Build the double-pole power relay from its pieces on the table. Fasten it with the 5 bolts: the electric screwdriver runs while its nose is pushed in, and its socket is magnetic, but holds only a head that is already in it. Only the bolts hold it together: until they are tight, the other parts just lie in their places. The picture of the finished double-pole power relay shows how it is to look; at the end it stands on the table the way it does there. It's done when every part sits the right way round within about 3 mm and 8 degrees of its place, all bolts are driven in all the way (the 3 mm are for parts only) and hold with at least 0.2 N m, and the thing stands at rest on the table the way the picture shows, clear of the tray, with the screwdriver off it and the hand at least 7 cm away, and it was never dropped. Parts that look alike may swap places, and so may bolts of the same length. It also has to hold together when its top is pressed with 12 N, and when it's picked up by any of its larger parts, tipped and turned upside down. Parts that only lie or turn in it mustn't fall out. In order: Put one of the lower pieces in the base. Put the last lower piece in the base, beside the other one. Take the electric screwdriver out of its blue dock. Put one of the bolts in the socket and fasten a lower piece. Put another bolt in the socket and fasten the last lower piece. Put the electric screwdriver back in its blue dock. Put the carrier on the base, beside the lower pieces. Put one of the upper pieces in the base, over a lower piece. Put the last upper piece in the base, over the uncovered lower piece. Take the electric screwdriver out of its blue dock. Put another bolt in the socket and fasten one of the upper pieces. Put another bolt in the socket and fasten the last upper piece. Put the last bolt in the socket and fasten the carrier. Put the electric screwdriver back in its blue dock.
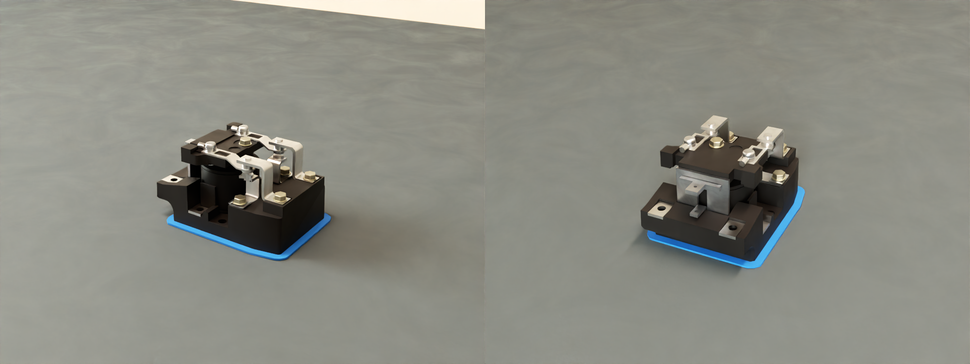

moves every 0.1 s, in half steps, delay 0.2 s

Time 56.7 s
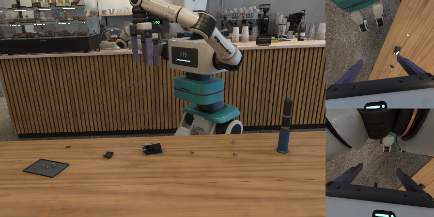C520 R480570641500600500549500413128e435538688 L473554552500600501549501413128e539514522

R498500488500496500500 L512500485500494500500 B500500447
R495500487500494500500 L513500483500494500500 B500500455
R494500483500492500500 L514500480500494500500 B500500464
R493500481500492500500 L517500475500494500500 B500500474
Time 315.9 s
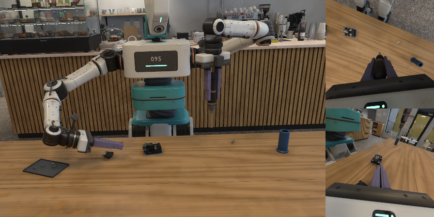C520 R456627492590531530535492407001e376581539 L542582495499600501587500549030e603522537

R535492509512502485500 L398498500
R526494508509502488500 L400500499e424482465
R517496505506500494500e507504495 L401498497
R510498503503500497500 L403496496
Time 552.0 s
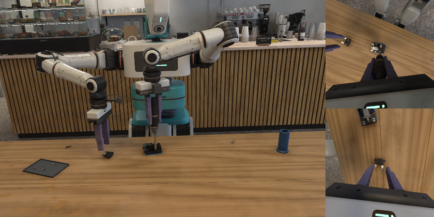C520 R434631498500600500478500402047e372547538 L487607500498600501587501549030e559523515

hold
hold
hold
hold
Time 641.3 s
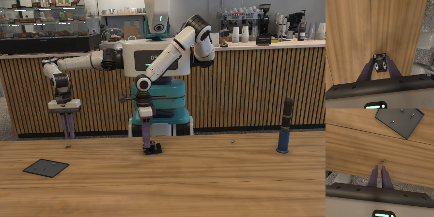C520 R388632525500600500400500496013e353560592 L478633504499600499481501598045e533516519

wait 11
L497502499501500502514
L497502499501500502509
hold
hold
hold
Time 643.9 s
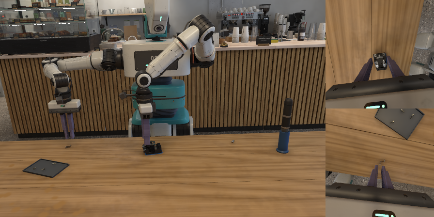C520 R388632525500600500400500496013e353560592 L478628504498600499481500598054e537517518

hold
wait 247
R500504500
R501514502
R499522504e502512506
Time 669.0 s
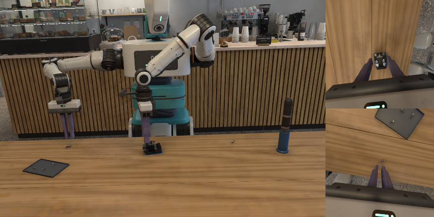C520 R388633525500600500400500496013e353560592 L478627504498600499481500598054e538516519

R499526504500498500500
R499526503
R501526502
R500522500
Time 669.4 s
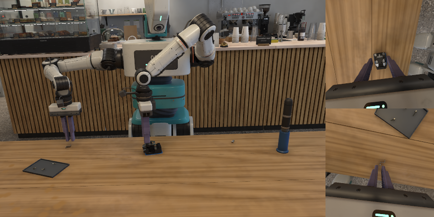C520 R388637526500600500400500496013e353562592 L478627504498600499481500598054e538516518

R500516500
R502510499
hold
hold
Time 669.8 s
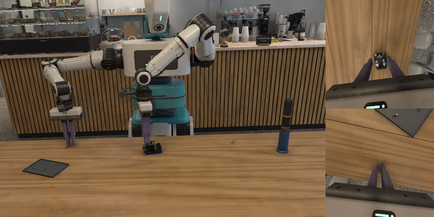C520 R388642526500600500400500495013e353561592 L478627504498600499481500598054e537516518

R500500500500500500496
hold
R500500500500500500496
R500500500500500500504
R500500500500500500504
hold
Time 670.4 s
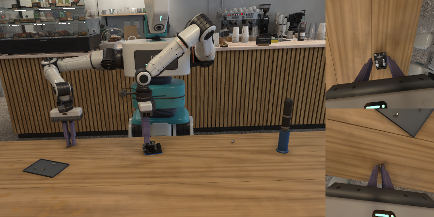C520 R388642526500600500400500495007e353560591 L478627504498600499481500598054e537516518

hold
R500500500500500500504
hold
hold
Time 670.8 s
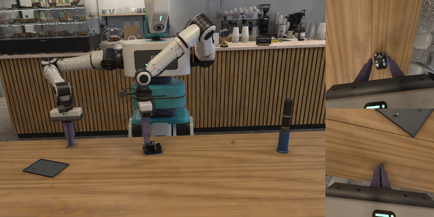C520 R388642526500600500400500495003e353560591 L478627504498600499481500598054e538516518

hold
hold
hold
hold
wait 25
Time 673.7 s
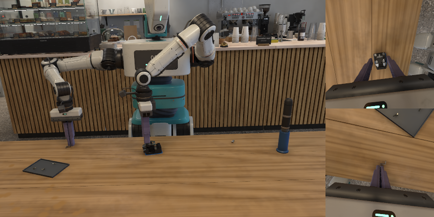C520 R388642526500600500400500495003e353560591 L478627504498600499481500598054e538516518

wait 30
R500496500 L500498500
R500486500 L499490498
R504474499499500498500 L499480498498498501461
R518464491498498494500 L500468494498492505500
R536456483497496492500 L499460490496484512500
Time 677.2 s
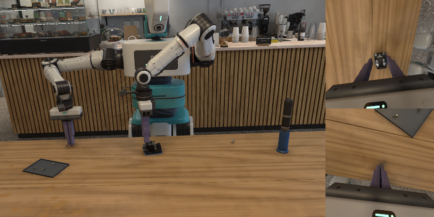C520 R388640526500600500400500495003e353561592 L478626504498600499481500598054e538515519

R562454472495494487500 L499460485493472522500
R580458463494492483500 L500462481493464528500
R588460460491490482500e503440444 L501466478494460530500
R592460459491490480500 L500470477495460534500
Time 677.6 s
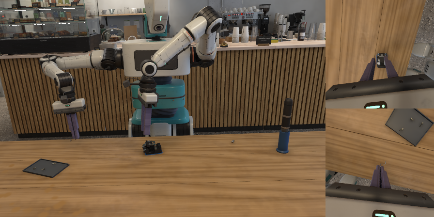C520 R399631521508600497401507492003e353557588 L477617501486599493465501594023e544509522

R592464459491492480500 L498474477498462537500
R592468459491492480500e516454448 L498478477503462537500
R591472457488492479500 L500484477505462538500
R591474457488492479500 L498486477508464540500
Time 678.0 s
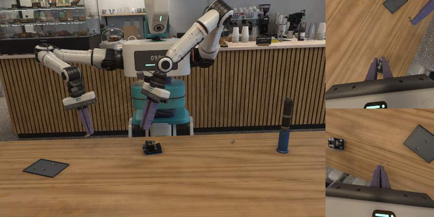C520 R419622512521597492403519484003e355542574 L477611496464592484439490579015e556503526

R595474456488490479500 L498488477508466540500
R593478457489492481500 L501492478507468538500
R573486466490494484500e528472454 L500494483507476532500
R555490474492494488500 L498496488506482523500e516510492
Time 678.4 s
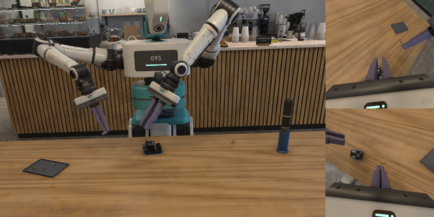C520 R440616503535593486408531475003e360533562 L477608491444579476427465558015e563501529

R547494477494496489500 L500498489505484520500
R547496477494496489500e524484470 L502500487505484520500e531526487
R563492469491494486500 L501500485507478527500
R582492461490494482500 L503498480511472536500
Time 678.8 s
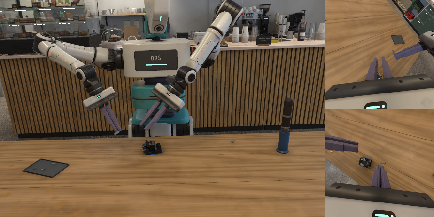C520 R452614497544588483412538470003e366529553 L477607488434569470427449545015e566503528

R580494461490494484500 L503500480511474536500e563568475
R567496468491494486500 L503502484509480531500e567578480
R547496477492496488500 L502500489506486523500
R529496486493498492500 L500500494505492515500
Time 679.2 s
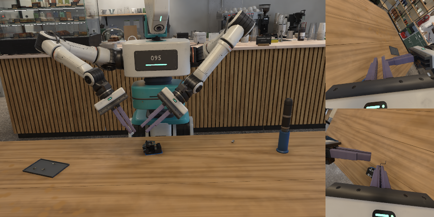C520 R469613489554582480419545463003e374526542 L477607484425553462435429527015e577514524

R514498493 L499500496503498508500e523530498
hold
hold
hold
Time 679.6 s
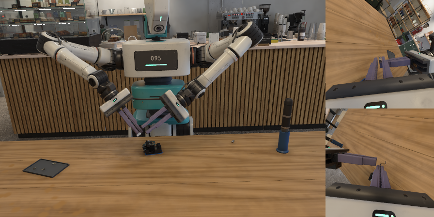C520 R474612486558578478421547460003e377527538 L478607482422547459441422521015e585525522

hold
hold
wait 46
L497502497
L492504494498500501500
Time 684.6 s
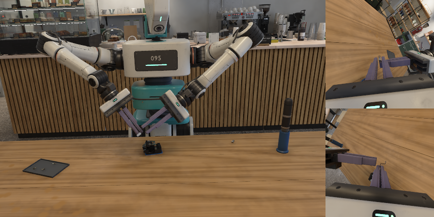C520 R474612486558578478421547460003e377527538 L478607483422547459442422522015e586525522

L489508493e500522489
L487510492498502501500
L488508491
L489506493
